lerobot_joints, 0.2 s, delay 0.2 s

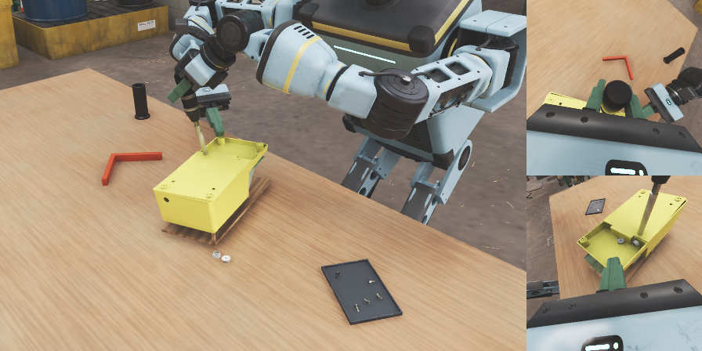R joints 127 78 -112 125 -48 25 120, 452 -196 128, 30 82 -48, 94 -33 2, 0. L joints 119 1 -69 77 -100 63 12, 569 -181 261, 25 -68 -69, -89 -44 11, 32. Torso joints 338. Base. Camera 1160 668 656, -61 -61 -51, -71 70 0
{"right_j1.pos": 127.2, "right_j2.pos": 77.5, "right_j3.pos": -112.0, "right_j4.pos": 125.0, "right_j5.pos": -48.0, "right_j6.pos": 25.0, "right_j7.pos": 119.9, "right_grip.pos": 0, "left_j1.pos": 119.4, "left_j2.pos": 1.2, "left_j3.pos": -69.4, "left_j4.pos": 76.5, "left_j5.pos": -100.3, "left_j6.pos": 63.1, "left_j7.pos": 12.3, "left_grip.pos": 29, "t1.pos": 337.7, "forward.pos": 0.0, "left.pos": 0.0, "turn_left.pos": 0.0}

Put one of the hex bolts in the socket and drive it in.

{"right_j1.pos": 126.8, "right_j2.pos": 76.2, "right_j3.pos": -113.3, "right_j4.pos": 124.1, "right_j5.pos": -49.3, "right_j6.pos": 25.5, "right_j7.pos": 120.9, "right_grip.pos": 0, "left_j1.pos": 117.9, "left_j2.pos": 1.8, "left_j3.pos": -68.3, "left_j4.pos": 75.4, "left_j5.pos": -98.7, "left_j6.pos": 62.2, "left_j7.pos": 11.1, "left_grip.pos": 1, "t1.pos": 337.0, "forward.pos": 0.0, "left.pos": 0.1, "turn_left.pos": 0.0}
